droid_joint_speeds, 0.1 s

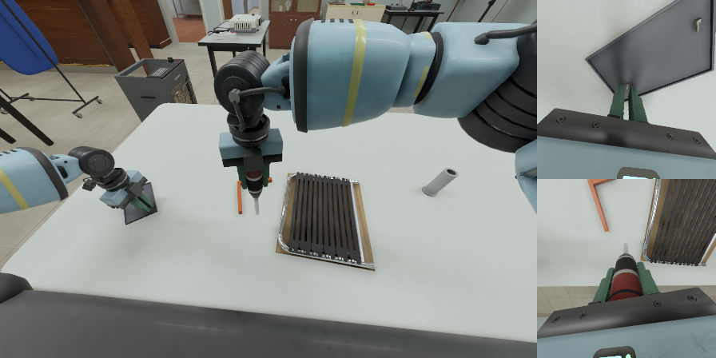R joints 136 2 -101 87 -68 82 68, 452 60 220, -4 -1 -100, 22 -97 0, 37. L joints 106 70 -100 90 96 -67 -78, 477 440 17, -2 -18 -98, 99 -10 0, 9. Torso joints 395. Base. Head 5 50. Camera 195 6 535, 64 6 -76, 8 -100 0

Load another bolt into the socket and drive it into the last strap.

[0.00, 0.00, 0.00, 0.00, 0.00, 0.00, 0.00, 0.77, 0.00, 0.00, 0.00, 0.00, 0.00, 0.00, 0.00, 0.98, 0.000, 0.000, 0.000, 0.00, 0.00, 0.00]
